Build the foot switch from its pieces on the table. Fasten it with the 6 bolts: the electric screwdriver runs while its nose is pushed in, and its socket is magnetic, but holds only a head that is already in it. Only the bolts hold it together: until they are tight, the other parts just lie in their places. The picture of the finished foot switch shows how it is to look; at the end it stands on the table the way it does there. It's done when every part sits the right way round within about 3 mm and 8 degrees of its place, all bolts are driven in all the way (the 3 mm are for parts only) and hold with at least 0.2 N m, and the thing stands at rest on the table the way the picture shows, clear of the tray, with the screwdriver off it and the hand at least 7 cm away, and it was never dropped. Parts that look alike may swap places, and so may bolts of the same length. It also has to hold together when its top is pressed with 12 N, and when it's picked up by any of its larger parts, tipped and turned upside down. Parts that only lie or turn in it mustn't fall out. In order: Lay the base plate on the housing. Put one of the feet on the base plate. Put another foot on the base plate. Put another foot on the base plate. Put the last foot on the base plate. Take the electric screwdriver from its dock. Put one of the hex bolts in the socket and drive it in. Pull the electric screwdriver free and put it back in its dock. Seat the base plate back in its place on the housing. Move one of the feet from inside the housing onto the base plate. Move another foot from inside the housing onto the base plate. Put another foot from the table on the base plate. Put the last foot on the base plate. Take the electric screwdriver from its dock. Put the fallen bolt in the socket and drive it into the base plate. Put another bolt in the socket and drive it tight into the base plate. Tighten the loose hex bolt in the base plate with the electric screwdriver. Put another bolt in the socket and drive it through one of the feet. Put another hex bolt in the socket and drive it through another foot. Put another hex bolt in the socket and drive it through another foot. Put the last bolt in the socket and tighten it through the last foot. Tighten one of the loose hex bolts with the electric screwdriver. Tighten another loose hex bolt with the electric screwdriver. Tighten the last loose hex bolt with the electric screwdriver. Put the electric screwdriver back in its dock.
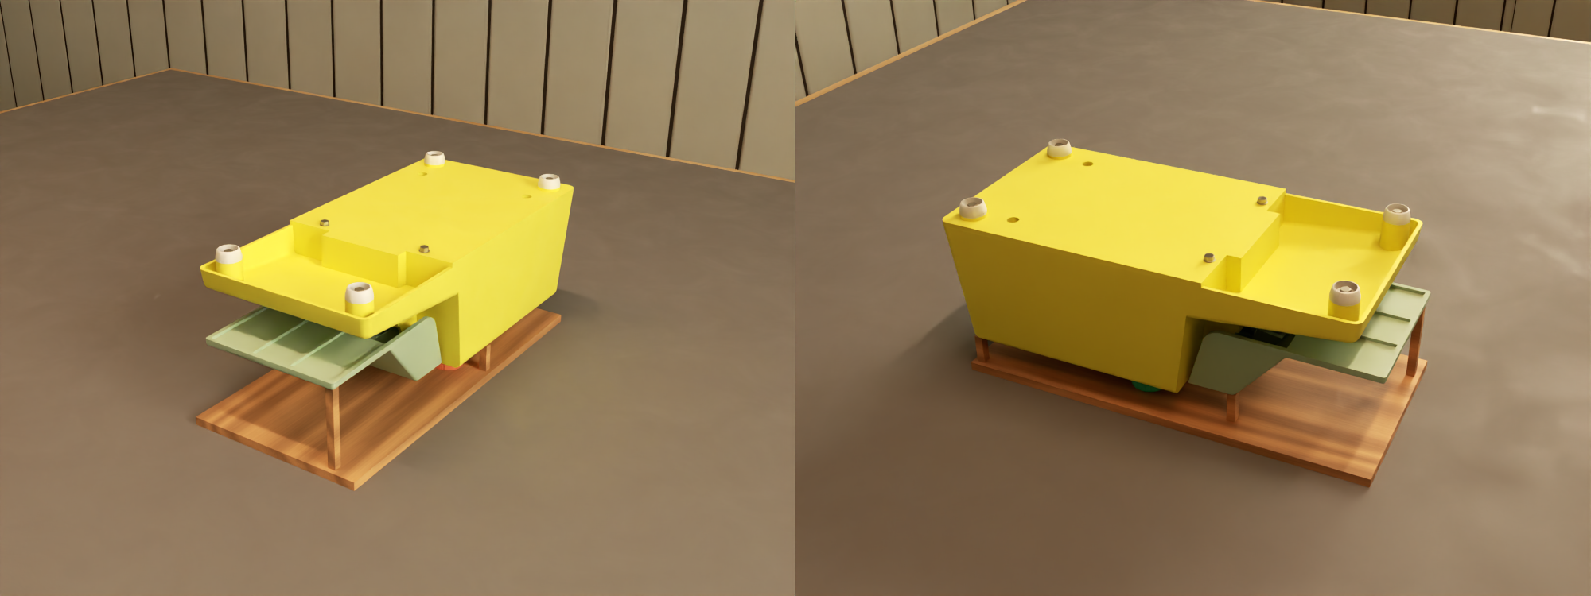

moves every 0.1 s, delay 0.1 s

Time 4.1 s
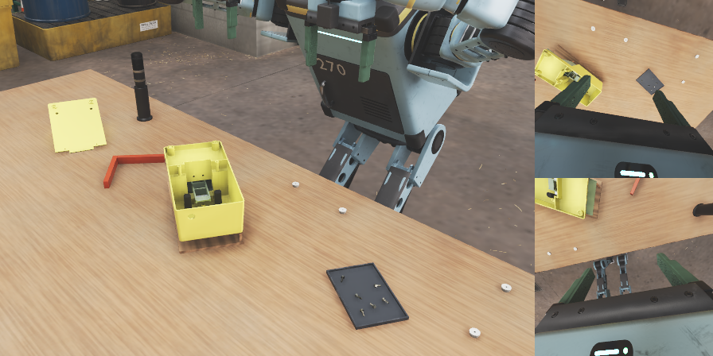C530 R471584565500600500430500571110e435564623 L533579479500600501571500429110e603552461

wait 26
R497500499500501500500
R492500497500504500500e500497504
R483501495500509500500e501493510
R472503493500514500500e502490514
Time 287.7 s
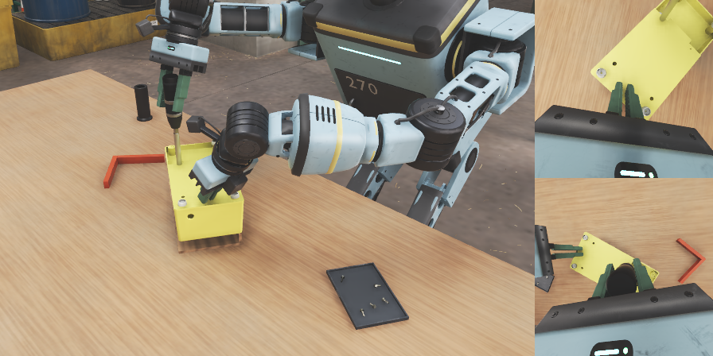C530 R453603494478593470419500559033e453579581 L472635462461583540571500571007e570596450

R500498500
hold
hold
hold
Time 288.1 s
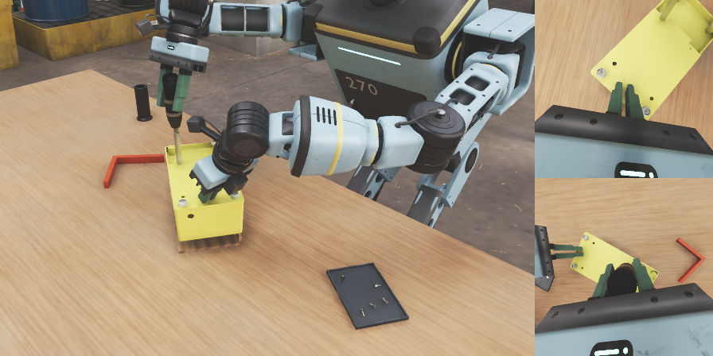C530 R453603494479593470419500559033e453579581 L472635462461583540571500570007e570597450

hold
hold
hold
hold
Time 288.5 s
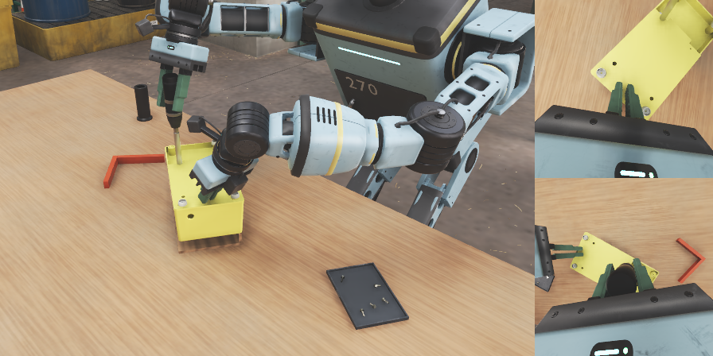C530 R453603494479593470419500559033e453579581 L472635462461583540571500570007e570597450

hold
hold
hold
hold
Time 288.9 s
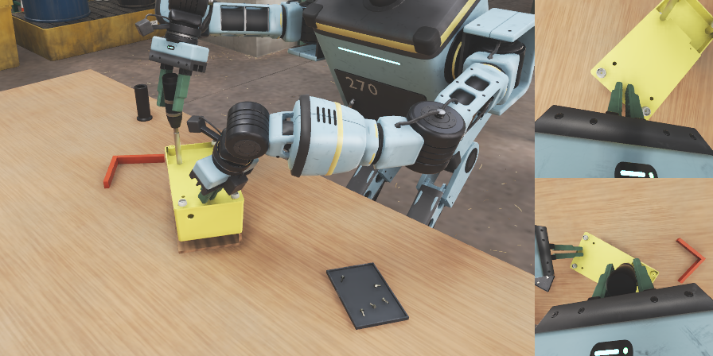C530 R453603494479593470419500559033e453579581 L472635462461583540571500570007e570597450

hold
hold
hold
hold
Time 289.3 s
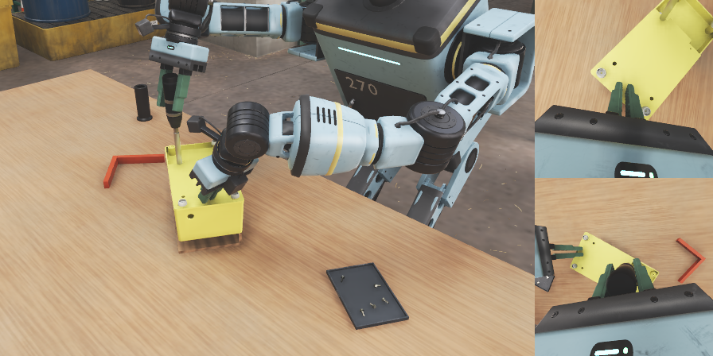C530 R453603494479593470419500559033e453579581 L472635462461583540571500570007e570597450

hold
hold
hold
hold
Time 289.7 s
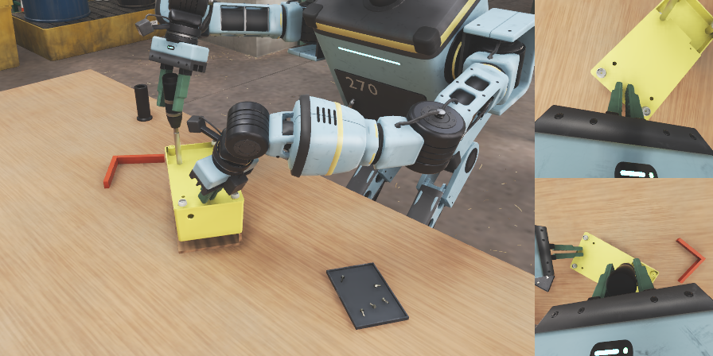C530 R453603494479593470419500559033e453579581 L472635462461583540571500570007e570597450

hold
hold
hold
hold
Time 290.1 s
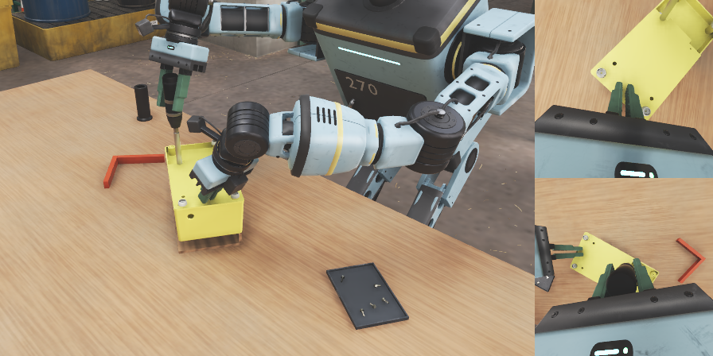C530 R453603494479593470419500559033e453579581 L472635462461583540571500570007e570597450

hold
hold
hold
hold
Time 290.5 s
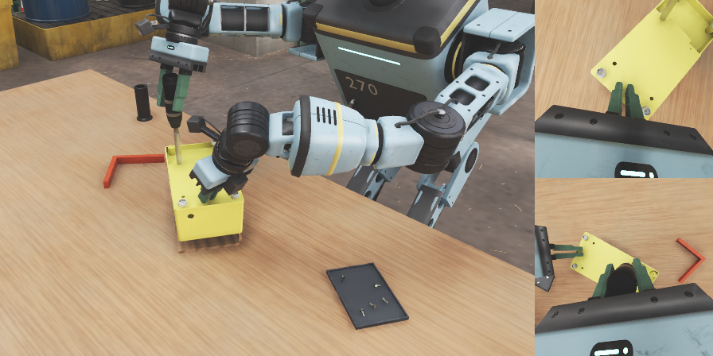C530 R453603494479593470419500559033e453579581 L472635462461583540571500570007e570597450

hold
hold
hold
hold
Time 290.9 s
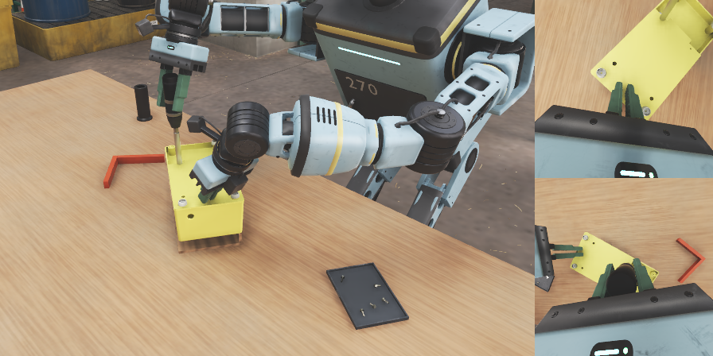C530 R453603494479593470419500559033e453579581 L472635462461583540571500570007e570597450

L501502500
hold
hold
hold
